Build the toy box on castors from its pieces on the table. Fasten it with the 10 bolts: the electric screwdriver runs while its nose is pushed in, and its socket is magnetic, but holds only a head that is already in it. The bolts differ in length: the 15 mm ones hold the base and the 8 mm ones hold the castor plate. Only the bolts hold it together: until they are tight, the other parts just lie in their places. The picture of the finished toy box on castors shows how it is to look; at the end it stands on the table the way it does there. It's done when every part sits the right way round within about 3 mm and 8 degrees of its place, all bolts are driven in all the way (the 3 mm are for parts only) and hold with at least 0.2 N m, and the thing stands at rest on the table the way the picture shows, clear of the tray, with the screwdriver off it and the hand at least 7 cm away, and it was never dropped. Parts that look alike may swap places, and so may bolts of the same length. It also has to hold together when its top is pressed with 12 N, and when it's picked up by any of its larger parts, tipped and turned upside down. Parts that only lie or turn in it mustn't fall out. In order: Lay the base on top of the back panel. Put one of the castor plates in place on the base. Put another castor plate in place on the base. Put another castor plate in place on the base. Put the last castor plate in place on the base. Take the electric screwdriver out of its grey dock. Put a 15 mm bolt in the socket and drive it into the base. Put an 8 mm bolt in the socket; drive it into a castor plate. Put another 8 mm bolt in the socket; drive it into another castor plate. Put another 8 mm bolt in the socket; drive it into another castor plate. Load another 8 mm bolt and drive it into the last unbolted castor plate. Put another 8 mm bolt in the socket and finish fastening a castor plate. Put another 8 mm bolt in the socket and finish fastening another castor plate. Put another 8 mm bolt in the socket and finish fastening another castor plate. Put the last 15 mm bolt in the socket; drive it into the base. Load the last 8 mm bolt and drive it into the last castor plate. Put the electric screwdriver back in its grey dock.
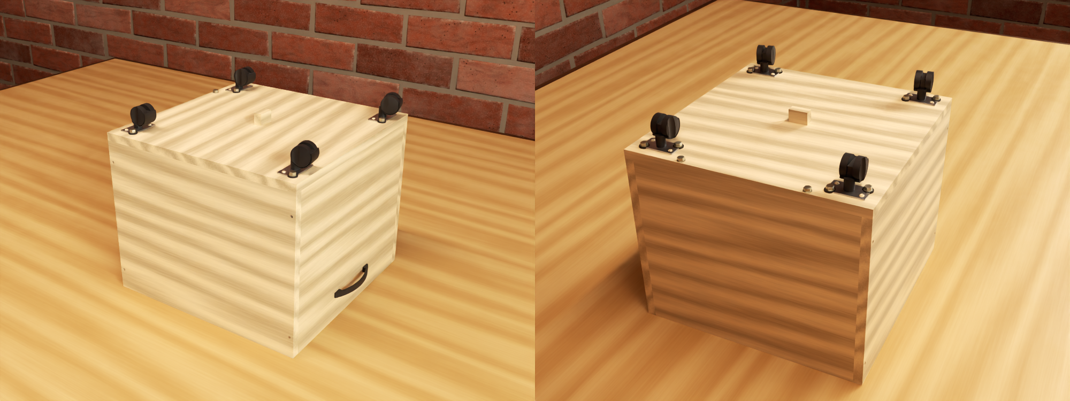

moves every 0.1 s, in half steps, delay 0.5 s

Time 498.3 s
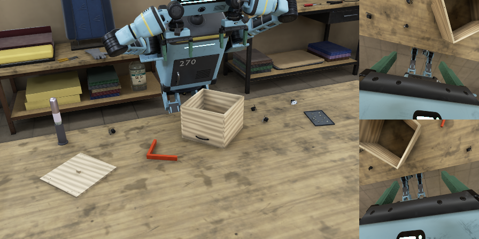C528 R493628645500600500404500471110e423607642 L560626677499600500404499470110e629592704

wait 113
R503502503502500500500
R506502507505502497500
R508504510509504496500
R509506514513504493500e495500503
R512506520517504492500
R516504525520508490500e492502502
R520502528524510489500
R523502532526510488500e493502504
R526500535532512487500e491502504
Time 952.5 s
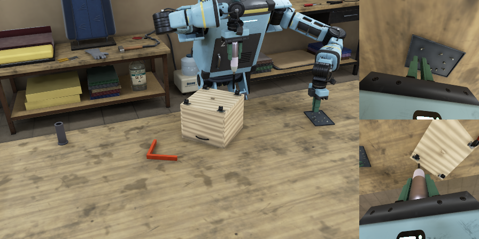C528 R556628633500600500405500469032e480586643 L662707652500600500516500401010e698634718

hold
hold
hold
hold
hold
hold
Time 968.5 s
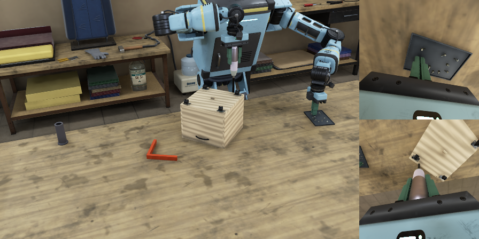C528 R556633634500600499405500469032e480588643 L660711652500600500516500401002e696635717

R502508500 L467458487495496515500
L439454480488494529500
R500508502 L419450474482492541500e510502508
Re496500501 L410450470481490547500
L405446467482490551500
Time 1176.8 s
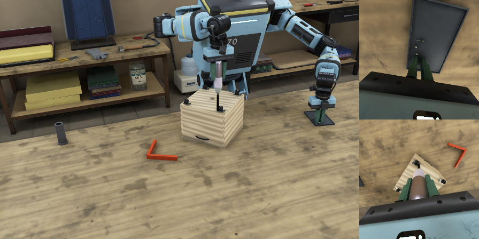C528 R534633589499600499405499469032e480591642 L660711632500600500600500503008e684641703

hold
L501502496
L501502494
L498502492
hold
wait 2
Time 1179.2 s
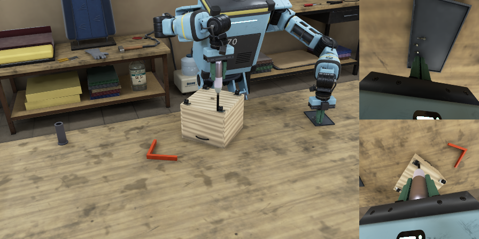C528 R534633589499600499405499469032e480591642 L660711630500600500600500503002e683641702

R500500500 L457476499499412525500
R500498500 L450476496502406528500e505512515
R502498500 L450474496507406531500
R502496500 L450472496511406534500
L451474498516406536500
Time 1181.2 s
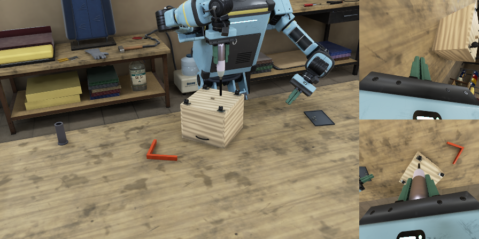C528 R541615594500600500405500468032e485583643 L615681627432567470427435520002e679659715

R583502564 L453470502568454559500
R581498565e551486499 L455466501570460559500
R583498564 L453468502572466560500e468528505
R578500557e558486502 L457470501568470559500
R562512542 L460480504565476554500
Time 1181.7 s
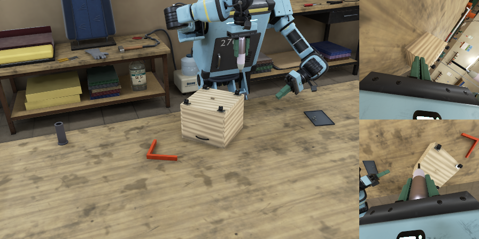C528 R564615610500600500405500468032e496581641 L603673627419546464477419446002e672666717

R545492527 L471466498550482543500
R526512519 L476490503539490531500
R512508510 L485492499525494519500
R505506505 L492494500515496511500
R503506503 L496498501508498507500
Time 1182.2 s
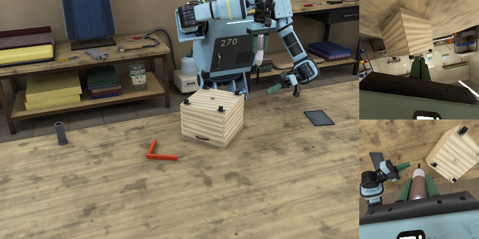C528 R584615625500600500405500468032e511578641 L591663627411523460533471410002e663672719

R500504502 L498500500503500503500
R498502500 L498500498502500502500
hold
R498500498
hold
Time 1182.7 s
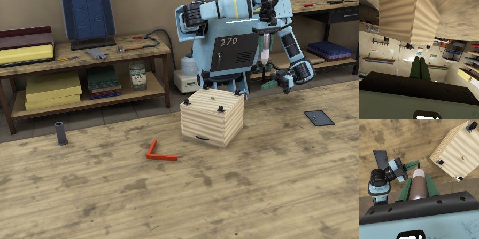C528 R588618628500600500405500468032e514579641 L588661627410517460541499409002e660674720

hold
hold
hold
hold
hold
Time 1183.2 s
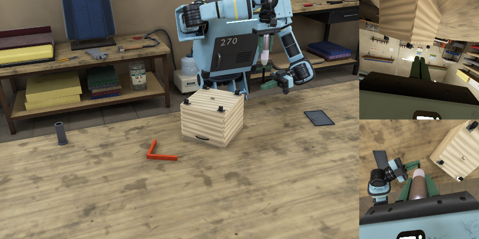C528 R588619628500600500405500468032e513579641 L587661627410516460541500409002e659674720

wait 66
R500500500
R500502498
R500506498
R500508500
R500508500
R500506500
R500504498
R498504498
R498506498
R498508500 L500498500500500502500
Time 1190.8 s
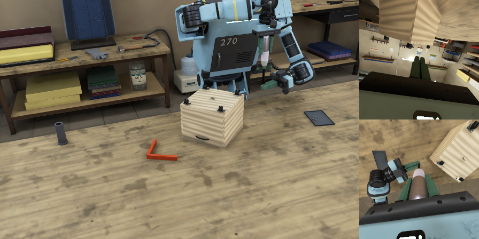C528 R588621628500600500405500468032e513580640 L587661627410516460541500409002e659674720

R500510502
R500512502
R500512502
R500512502
hold
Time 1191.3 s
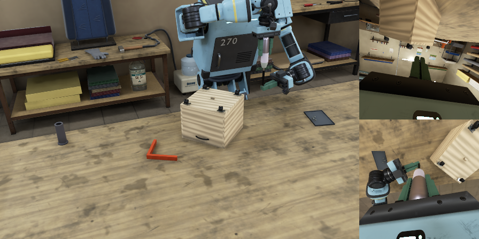C528 R588622627500600500405500468032e513581640 L587662627410517460541500409002e659674720

R500506500
R500500502
R500498500
R502498500
R502498500
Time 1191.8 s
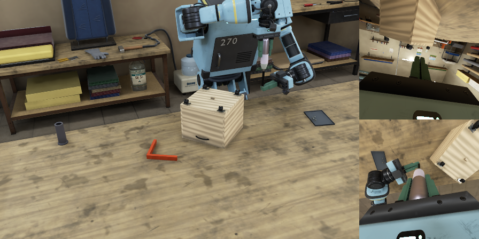C528 R588624628500600500405500468032e513582640 L587662627410517460541500409001e659674720

hold
hold
hold
hold
hold
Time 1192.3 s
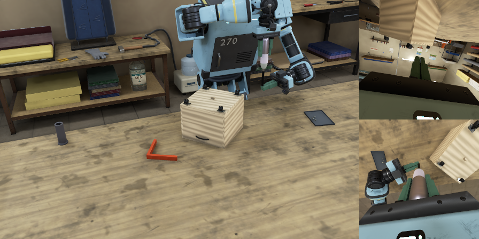C528 R588623627499600500405500468032e513581640 L587662627410516460541500409001e659674720

hold
hold
hold
hold
hold
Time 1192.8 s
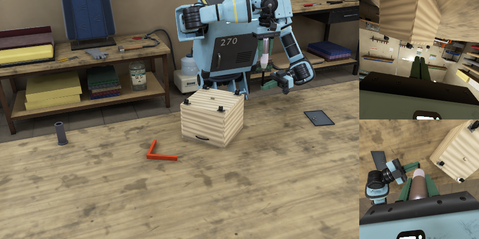C528 R588623628499600500405499468032e513581640 L587662627410516460541500409001e659674720

hold
hold
hold
hold
hold
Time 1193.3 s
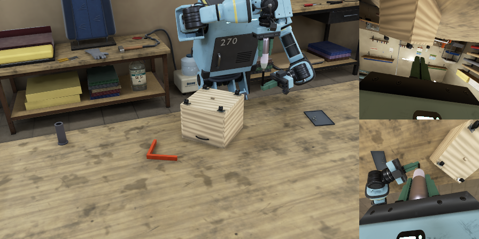C528 R588623628499600500405499468032e513581640 L587662627410516460541500409001e659674720

hold
hold
hold
hold
hold
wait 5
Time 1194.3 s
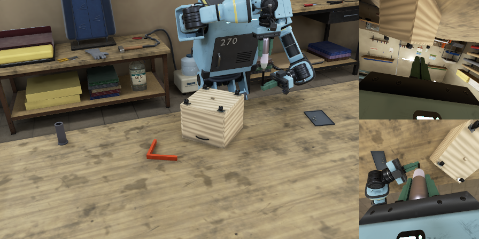C528 R588623628499600500405499468032e513581640 L587662627410516460541500409001e659674720

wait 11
L500498500500500500514
hold
hold
hold
R500494500 L502504502
R500482500 L516508507
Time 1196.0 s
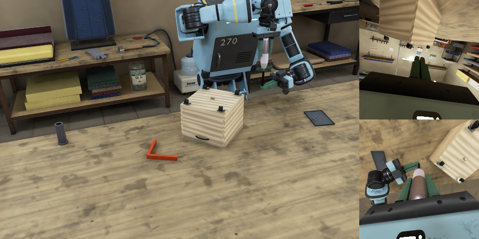C528 R588623628499600500405499468032e513581640 L587662627410517460541500409004e659674720

R494472499e495480505 L535516511499500494500
R471472496 L555530511492504473500
R443478490 L571546509486510452500
R419486482 L585552506482516436500
R404498480 L595564506483522428500
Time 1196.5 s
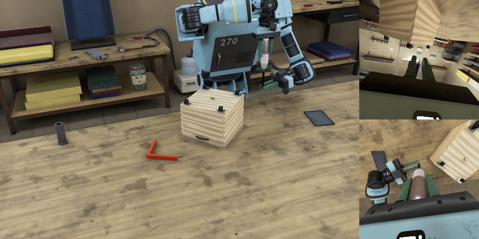C528 R588622627500600500405500468032e513581640 L589662628410516460541500409016e660674721

R400498480e412508510 L599566504485528428500
R400494480 L599568506489532429500e544448478
R400494482e416510518 L600564509493536430500
R400486482 L604546507492540432500
R396510481 L601570515502542434500
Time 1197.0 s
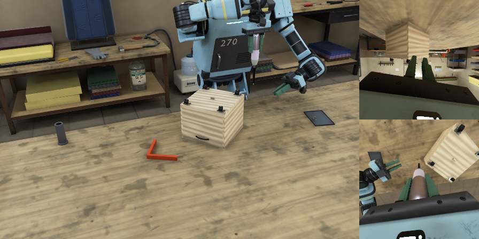C528 R571618624500600500405500468032e498581641 L609674630421550465524473407016e675666720

R400498480 L602556509505546436500
R402498482 L600554509508548439500
R402504482e434514536 L592558511511546445500
R400500482 L571552507513536456500e495486475
R398494483 L546542505510524471500
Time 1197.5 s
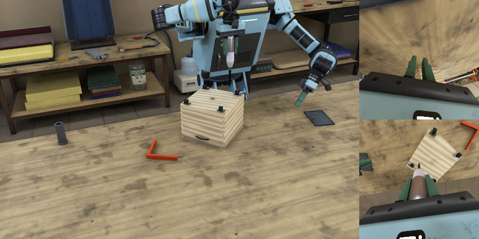C528 R544618619500600500405500468032e474584646 L636692632458589482470468410016e684653714

R396490483 L524522499505514485500
R397508485 L505526505
R416516487 L498512500
R439526491 L496506499
R470532494 L498504500
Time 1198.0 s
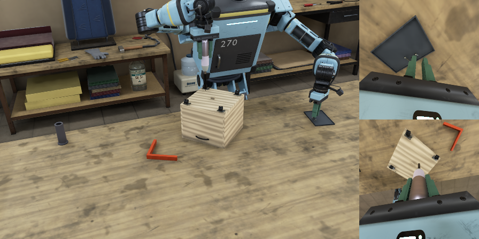C528 R517617614500600500405500468032e457588656 L658705634497600498431497428016e684647708

R493534497 L500502500
R504528499
R504516499
R502510500
R502506500
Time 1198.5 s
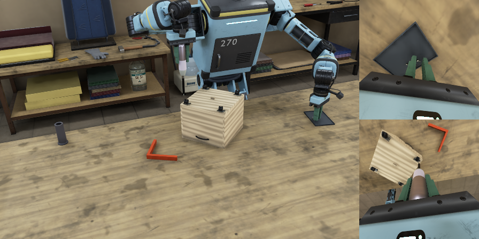C528 R497623611500600500405500468032e447594664 L658709634500600500429500429016e683648707

R502502500
R502500500
hold
hold
hold
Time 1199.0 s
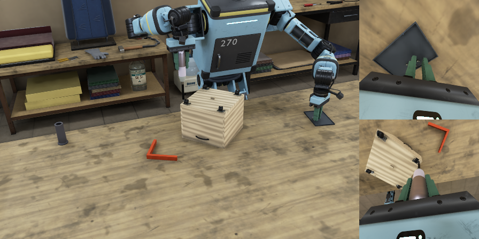C528 R497628611500600500405500468032e446596664 L658709634500600500429500429016e683648707

hold
hold
hold
hold
hold
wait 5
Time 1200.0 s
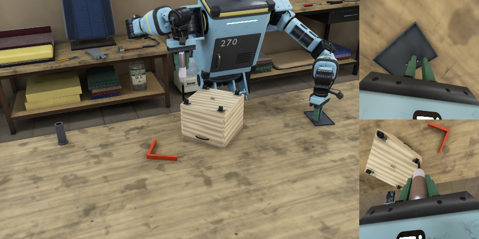C528 R497629611500600500405500468032e446596664 L658709634500600500429500429016e683648707

hold
hold
hold
hold
hold
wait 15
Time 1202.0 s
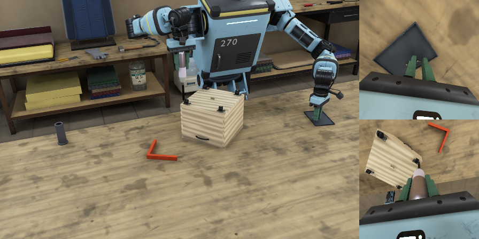C528 R497629611500600500405500468032e446596664 L658709634500600500429500429016e683648707

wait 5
R502500498
R503500497
R503502497
R503502497
hold
R500500500
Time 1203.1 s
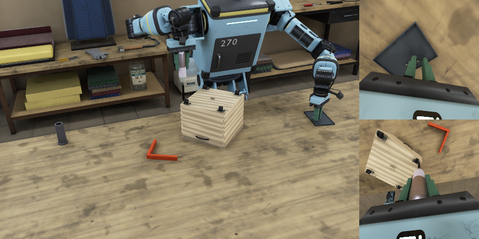C528 R498629610500600500405500468032e446596664 L658709634500600500429500429016e683648707

R500502502
R500504502
R500502500
R500502498
R502502498
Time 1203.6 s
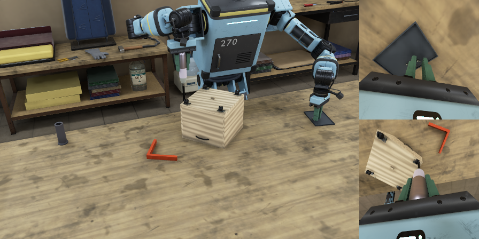C528 R498629610500600500405500468032e447596663 L658709634500600500429500429016e683648707

R502502498
R499502496
R497502495
hold
R499502496
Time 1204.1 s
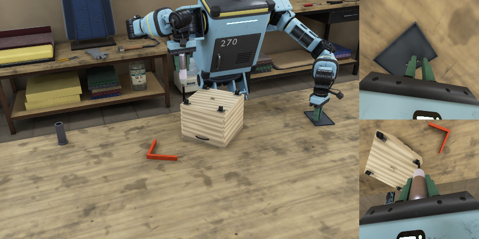C528 R498630610500600500405500468032e447596663 L658709634500600500429500429016e683648707

R504498499
R506496501
R505496503
R505498505
R503498505
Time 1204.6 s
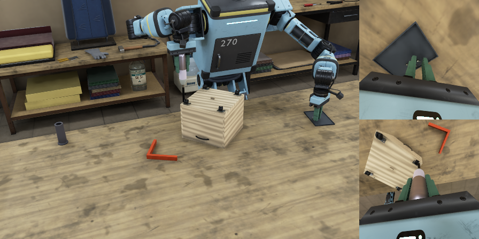C528 R498631609500600501405500468032e447596663 L658709634499600500429500429016e683648707

R501498504
R498498500
R497498497
R497500497
hold
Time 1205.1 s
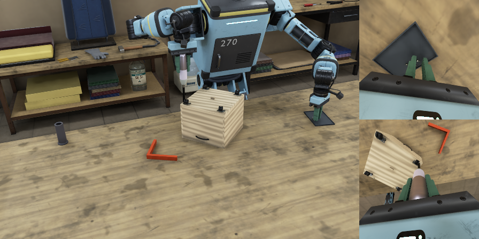C528 R498631610499600500405499468032e447596663 L658709634500600500429500429016e683648707

hold
hold
hold
hold
hold
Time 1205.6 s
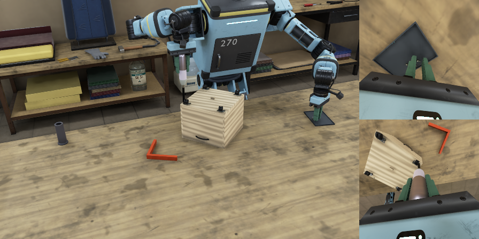C528 R498631609500600500405500468032e447597663 L658709634500600500429500429016e683648707

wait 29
R500500502
R500504502 L502502500
R500506502 L502504500
R500508500 L502506500
R500510500 L502506500
R500512500 L500506498
R500512500 L500506498
L500504500
L500504500
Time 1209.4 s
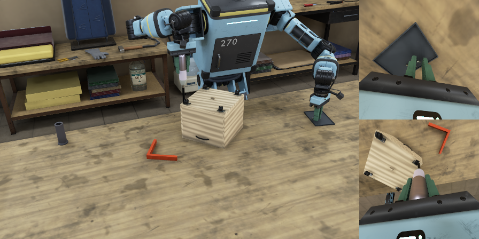C528 R498632610500600500405499468032e446597664 L658710634499600500429500429016e682648707

R502508498 L500504500
hold
R500510498 L502502500
hold
L500502500
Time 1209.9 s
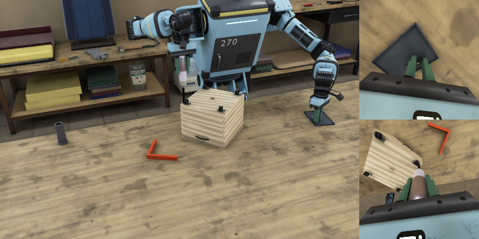C528 R498632610499600500405499468032e446597664 L659711634499600500429500429016e682649707

hold
L500502500500500500484
hold
hold
hold
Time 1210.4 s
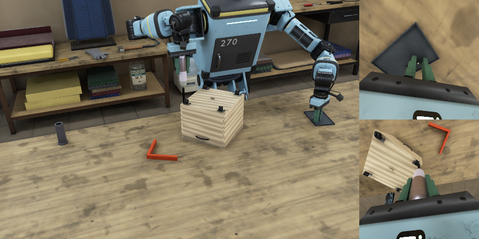C528 R498633609500600500405500468032e447597663 L659711634499600500429500429016e682649707

hold
hold
hold
hold
hold
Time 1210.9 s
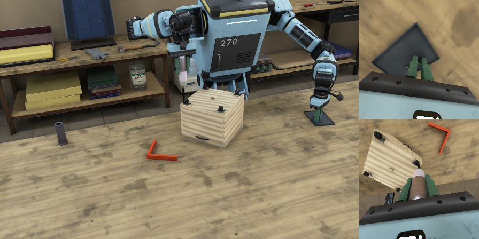C528 R498633609499600500405499468032e447597663 L659711635500600500429500429010e682649708

hold
hold
L500496500
L502488500500498500500
L510486500500486500500
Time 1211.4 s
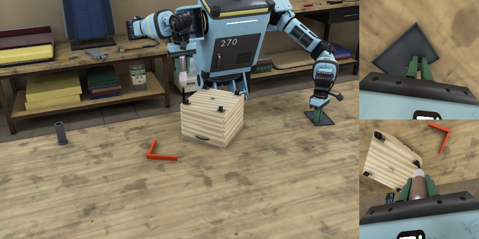C528 R498633609499600500405500468032e447597663 L659711635500600500429500429010e682649708

L516492501500474500500
L515504501500478500500
L508512500500490500500
L502512500500496500500
L500508498
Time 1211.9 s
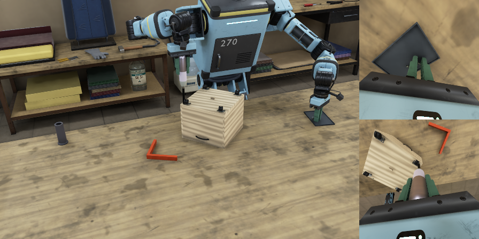C528 R498633609499600500405500468032e447597663 L659710635500600500431500428010e683649708

L498504498
L498502500500500500515
L498502500500500500506
hold
hold
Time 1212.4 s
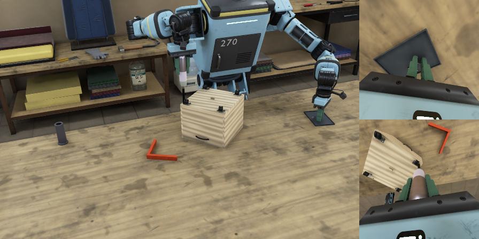C528 R498633609499600500405500467032e447597663 L662711635500600500441500419010e683649709

hold
hold
hold
hold
hold
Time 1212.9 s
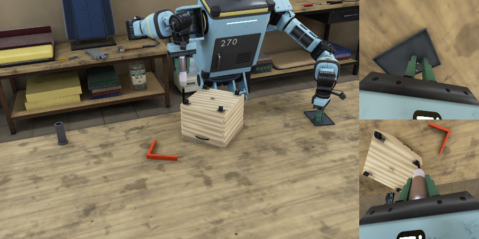C528 R498633609500600500405500468032e447597663 L661711635500600500441500419016e683650709

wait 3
L498496498500502500500
L495486497500506500500
L495484495500522500500
L497490497500544500493
L498496498500566500500e507484496
L498498498500582500500
L495498497500590500500
L495500497500594500500
L495498497500594502500
L494500499500590500500e507484492
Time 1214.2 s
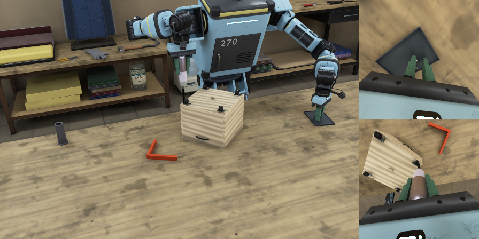C528 R498633609500600500405500468032e447597663 L660709634500600500424500436009e684647708

L496500499500578500500
L498500498500562500500
L498500498500544500500
L498500500500528500500
L500500500500514500500
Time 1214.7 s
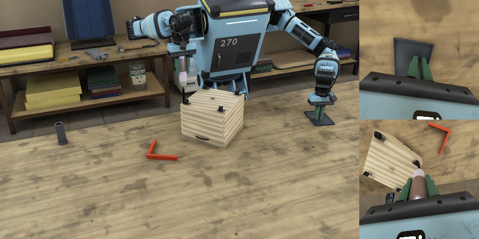C528 R498633609500600500405500468032e447597663 L659708634499600500401499515009e685643706

L500500500500506500500
L500500498500504500500
hold
hold
hold
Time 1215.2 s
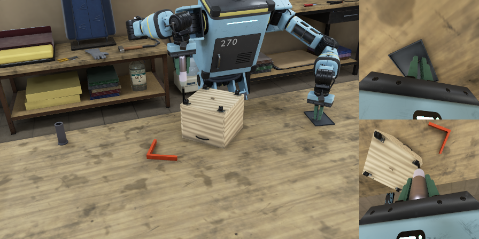C528 R498633609500600500405500468032e447597663 L659708634499600499418500557009e685642706

hold
hold
hold
hold
hold
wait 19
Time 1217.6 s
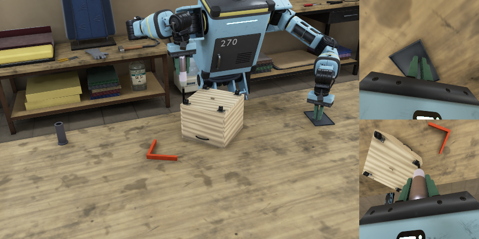C528 R498633609499600500405500468032e447597663 L659708634499600499419500559009e685642706

hold
hold
hold
hold
hold
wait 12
